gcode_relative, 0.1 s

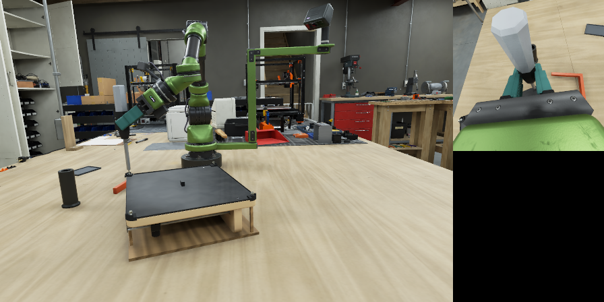R 395 -151 230, 8 -82 -57, -100 -10 0, 28. Camera 1141 149 301, -98 -4 -20, -3 100 -3

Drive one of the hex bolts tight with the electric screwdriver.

G91 G1 X0.0 Y0.0 Z2.0 A0.0 B0.0 C0.0 S0.3
